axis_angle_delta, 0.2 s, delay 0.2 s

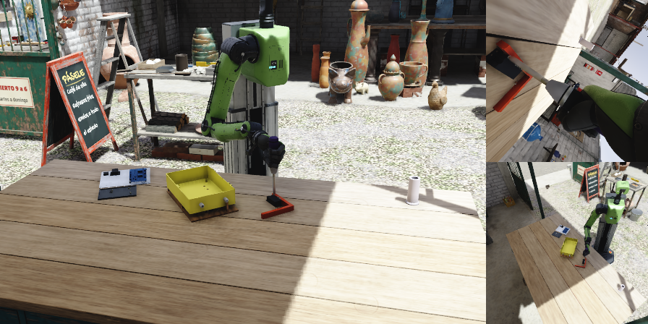R 553 -300 935, 76 -63 -14, 61 78 -15, 0, tips 36 65 102, 19 35 72, 6 34 71, -9 30 67. Base. Camera 1950 -1187 1590, -82 45 -37, 49 87 -3

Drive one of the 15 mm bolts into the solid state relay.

position: -0.1 -0.1 -0.2; rotation: 0.59 0.73 0.33 0.5; thumb: -0.3 1.0 -0.6; index: 0.2 0.8 -1.8; middle: -0.1 1.0 -1.7; ring: -0.1 1.2 -1.8
base: 0.0 0.0 0.0
